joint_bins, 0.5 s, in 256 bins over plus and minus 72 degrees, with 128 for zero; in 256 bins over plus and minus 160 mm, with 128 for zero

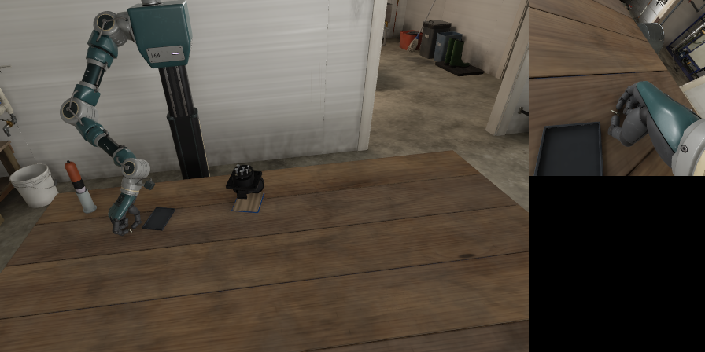R joints 37 28 -75 73 7 -70 112, 553 -158 -1, 7 7 -100, 69 -73 0, 5, tips 18 32 106, 18 61 108, 6 44 74, -10 40 66, -21 39 59. Torso joints 835. Base. Camera 1443 253 761, -83 7 -56, 12 99 -6

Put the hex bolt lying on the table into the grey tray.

128 128 128 127 128 129 128 13 128 128 128 128 128 128 128 128 128 128 128 128 128 128 128 128 128 128 128
